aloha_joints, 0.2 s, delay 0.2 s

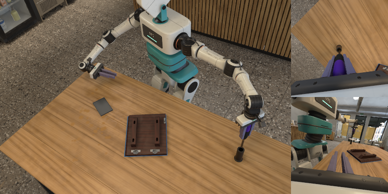R joints 50 37 -65 50 145 -107 66, 400 -161 141, -50 86 -7, 87 50 0, 17. L joints 84 99 -68 45 -100 102 -157, 174 800 248, 0 -1 -100, 98 -21 0, 31. Torso joints 372. Base. Camera 974 1223 1479, -34 -59 -74, -80 59 -10
[1.462, 1.732, -1.180, 0.792, -1.750, 1.788, -2.734, 0.24, 0.866, 0.647, -1.137, 0.867, 2.534, -1.869, 1.156, 0.13, 0.372, 0.000, 0.000, 0.000]

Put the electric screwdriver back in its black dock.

[1.453, 1.751, -1.247, 0.813, -1.689, 1.740, -2.722, 0.18, 0.866, 0.647, -1.137, 0.866, 2.534, -1.870, 1.156, 0.13, 0.372, 0.000, 0.000, 0.000]
